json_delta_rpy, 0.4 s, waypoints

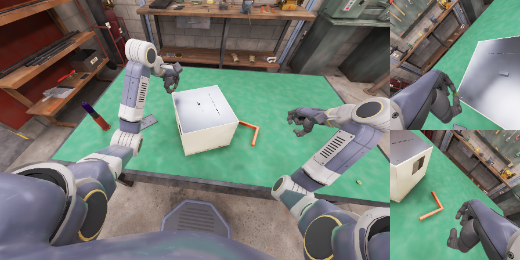R 466 -345 950, 0 4 -100, 98 20 1, 14, tips 17 27 106, 17 67 107, 6 43 73, -10 40 65, -21 39 59. L 594 171 990, 0 0 -100, -96 26 0, 5, tips 17 -32 107, 18 -59 108, 7 -44 70, -10 -41 62, -21 -40 56. Base. Camera 106 8 1381, 57 7 -82, 13 -99 0

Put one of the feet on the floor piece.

{"right": {"position": {"x": -44.6, "y": -153.3, "z": -41.1}, "rotation": {"roll": -0.9, "pitch": -0.1, "yaw": -4.7}, "grip": 0.16, "thumb": {"thumb_x": 0.0, "thumb_y": -1.0, "thumb_z": 1.0}, "index": {"index_x": 0.0, "index_y": 1.0, "index_z": 1.0}, "middle": {"middle_x": 0.0, "middle_y": 0.0, "middle_z": 2.0}, "ring": {"ring_x": 0.0, "ring_y": 0.0, "ring_z": 1.0}, "little": {"little_x": 0.0, "little_y": 0.0, "little_z": 1.0}}, "left": {"position": {"x": -0.1, "y": 0.4, "z": -3.3}, "rotation": {"roll": 0.0, "pitch": -0.2, "yaw": 0.1}, "grip": 0.03, "thumb": {"thumb_x": -0.3, "thumb_y": -0.5, "thumb_z": -1.2}, "index": {"index_x": 0.0, "index_y": 2.0, "index_z": -1.0}, "middle": {"middle_x": 0.0, "middle_y": -0.2, "middle_z": -0.5}, "ring": {"ring_x": -0.1, "ring_y": 0.3, "ring_z": -0.8}, "little": {"little_x": 0.4, "little_y": 0.0, "little_z": 0.2}}}
